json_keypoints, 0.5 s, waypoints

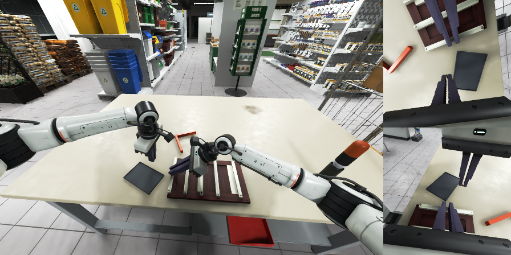R 467 108 38, 0 75 -66, 100 0 0, 9. L 516 208 54, 12 15 -98, -98 20 -8, 6. Base. Head 4 38. Camera 156 6 517, 79 5 -61, 7 -100 0
{"right": {"points": [467.6, 17.8, 117.5, 452.9, 107.5, 37.8, 481.8, 107.6, 37.8]}, "left": {"points": [502.1, 189.6, 171.5, 503.2, 210.7, 52.6, 528.7, 205.4, 54.8]}, "base": [0.0, 0.0, 0.000], "head": [0.069, 0.662]}

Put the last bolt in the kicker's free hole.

{"right": {"points": [467.5, 17.8, 115.3, 452.4, 107.1, 35.2, 481.8, 107.2, 35.2]}, "left": {"points": [526.4, 182.5, 177.1, 523.7, 160.3, 58.8, 543.5, 158.7, 60.3]}, "base": [0.0, -0.1, 0.000]}
